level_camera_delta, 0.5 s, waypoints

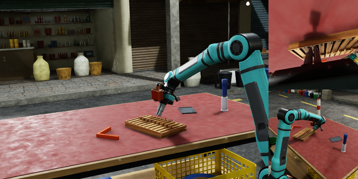R 122 479 1732, -43 84 -34, 62 0 -79, 6. Base. Camera 532, -1 19 98, 100 5 0

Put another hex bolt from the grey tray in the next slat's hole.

R501504502500500500497 B500500500
